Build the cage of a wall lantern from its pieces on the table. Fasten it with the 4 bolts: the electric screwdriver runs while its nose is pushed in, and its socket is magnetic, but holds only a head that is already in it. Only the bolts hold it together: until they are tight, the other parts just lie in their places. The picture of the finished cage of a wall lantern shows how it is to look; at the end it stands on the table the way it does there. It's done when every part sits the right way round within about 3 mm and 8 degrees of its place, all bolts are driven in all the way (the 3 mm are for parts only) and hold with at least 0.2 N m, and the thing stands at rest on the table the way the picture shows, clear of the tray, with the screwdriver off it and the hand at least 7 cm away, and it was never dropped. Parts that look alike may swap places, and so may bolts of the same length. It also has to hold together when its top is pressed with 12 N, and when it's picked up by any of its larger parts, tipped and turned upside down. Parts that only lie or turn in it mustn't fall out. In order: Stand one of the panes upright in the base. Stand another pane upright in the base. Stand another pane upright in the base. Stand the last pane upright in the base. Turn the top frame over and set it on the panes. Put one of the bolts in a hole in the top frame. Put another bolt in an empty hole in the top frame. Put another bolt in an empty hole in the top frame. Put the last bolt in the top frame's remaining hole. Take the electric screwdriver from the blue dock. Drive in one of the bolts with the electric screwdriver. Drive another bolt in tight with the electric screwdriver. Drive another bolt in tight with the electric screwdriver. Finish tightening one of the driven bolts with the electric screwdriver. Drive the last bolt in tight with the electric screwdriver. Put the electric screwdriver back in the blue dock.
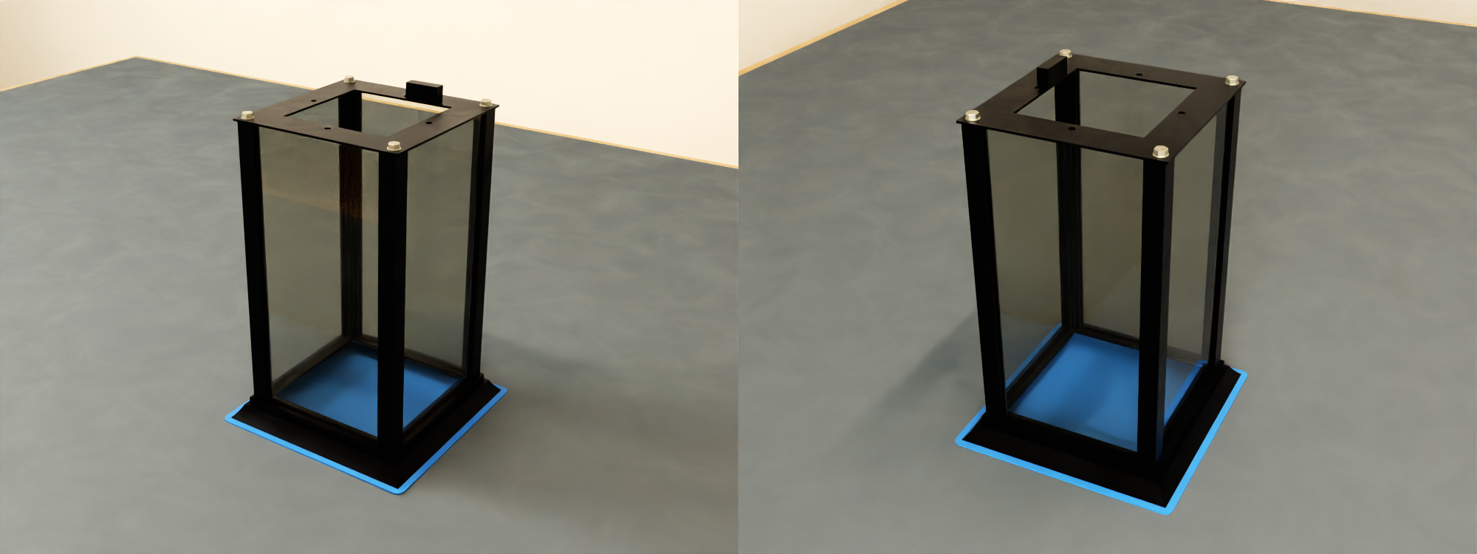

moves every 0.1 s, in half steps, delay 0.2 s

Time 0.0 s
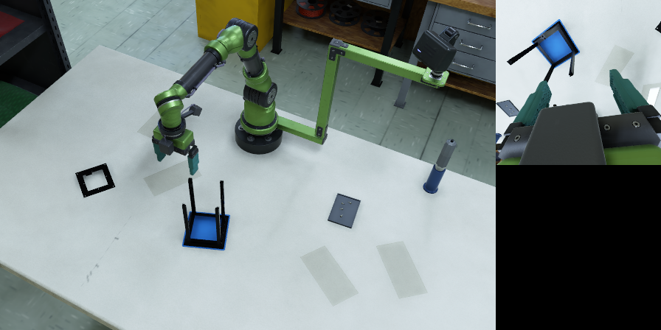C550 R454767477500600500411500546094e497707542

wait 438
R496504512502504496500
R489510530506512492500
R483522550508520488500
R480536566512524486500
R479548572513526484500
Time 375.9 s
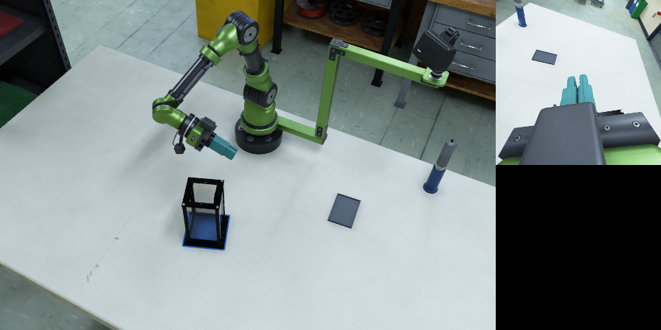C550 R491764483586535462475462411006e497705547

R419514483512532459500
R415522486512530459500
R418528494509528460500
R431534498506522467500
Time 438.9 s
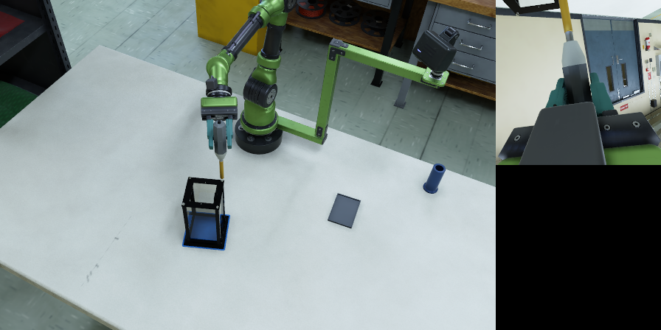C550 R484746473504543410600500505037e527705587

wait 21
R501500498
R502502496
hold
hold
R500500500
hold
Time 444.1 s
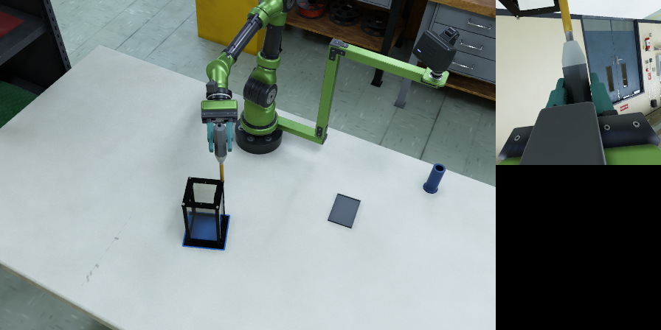C550 R484748473504542410600500505037e526705586

R502502501
hold
R502502501
hold
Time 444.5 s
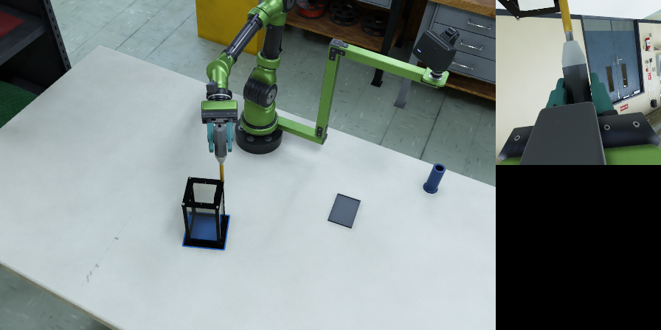C550 R484748473504542410600500505037e526705586

R500504500
R500506500
R500508500
R500508500
R500508500
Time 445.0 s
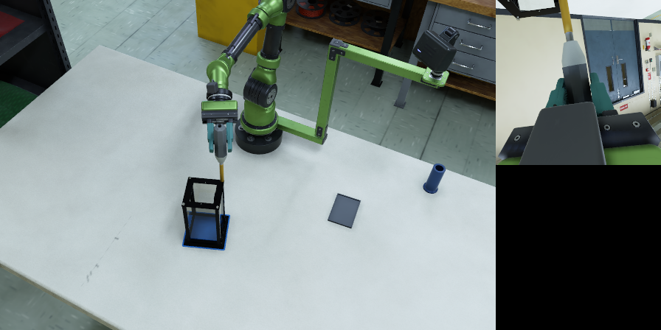C550 R484748473504542409600500505037e526705586

R500510500
hold
hold
hold
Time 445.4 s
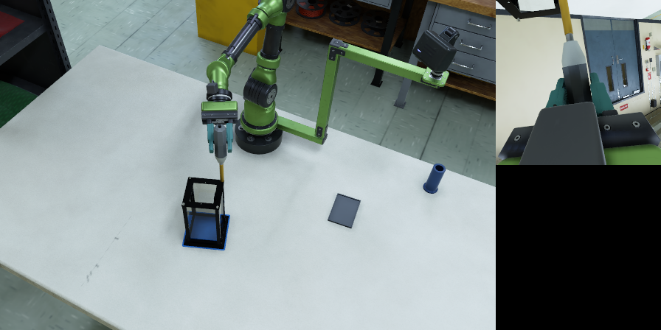C550 R484749473504542409600500505037e525705586

hold
hold
hold
hold
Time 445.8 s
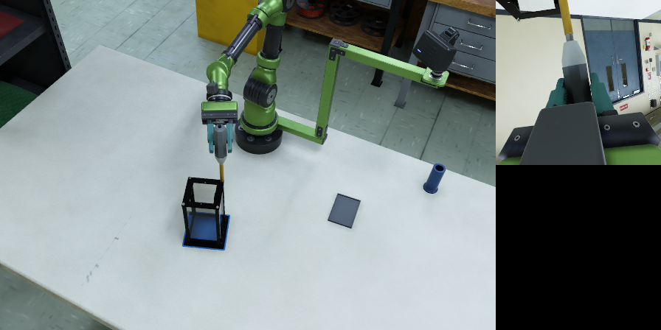C550 R484749473504542409600500505037e525705586

hold
hold
hold
hold
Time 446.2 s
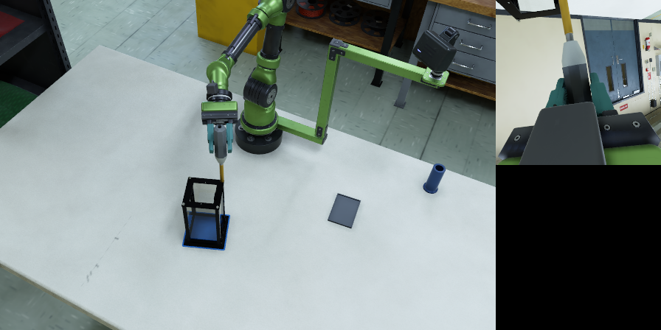C550 R484749473504542409600500505037e525705586

hold
R501504498
R500502500
R500498500
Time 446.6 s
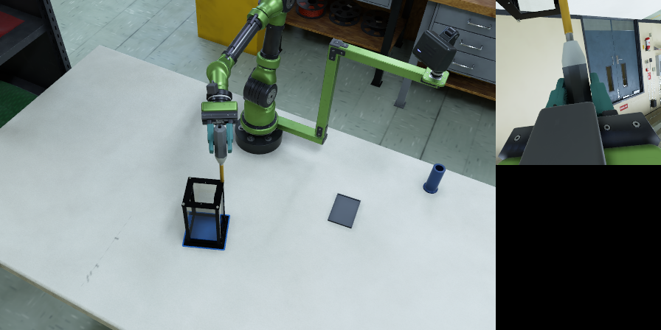C550 R484749473504542409600500505037e525705586

R500496500
R500496500
R500492500
R500488500
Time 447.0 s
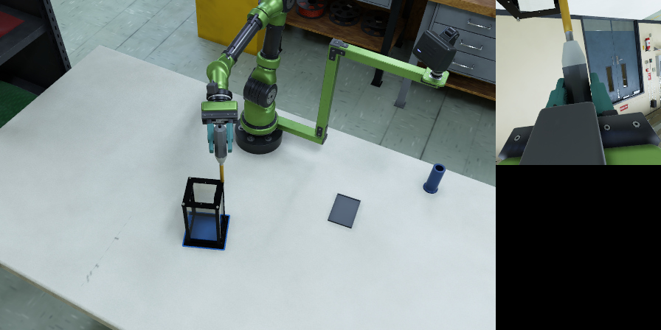C550 R484749473504543410600500505037e525705586

R498486499
R498486499
R500486500
R500486500
